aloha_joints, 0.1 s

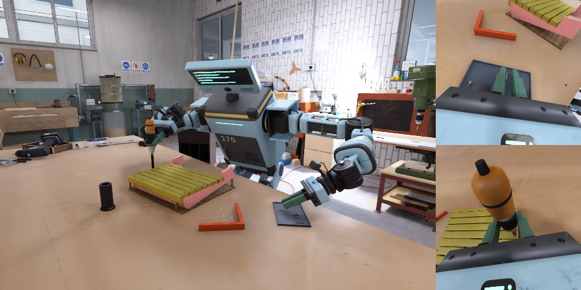R joints 106 32 -57 122 -148 96 61, 598 -113 938, 82 10 -56, 12 -99 0, 35. L joints 110 88 -92 90 -25 52 -91, 512 450 792, 46 -74 -50, -85 -53 -1, 13. Torso joints 266. Base. Camera 1240 719 1153, -78 -59 -22, -60 80 0
[1.914, 1.544, -1.605, 1.579, -0.431, 0.909, -1.583, 0.12, 1.844, 0.550, -0.999, 2.129, -2.581, 1.669, 1.062, 0.31, 0.266, 0.000, 0.000, 0.000]

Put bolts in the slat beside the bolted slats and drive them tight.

[1.914, 1.543, -1.605, 1.578, -0.431, 0.909, -1.582, 0.12, 1.839, 0.551, -1.002, 2.125, -2.578, 1.666, 1.062, 0.00, 0.266, 0.000, 0.000, 0.000]
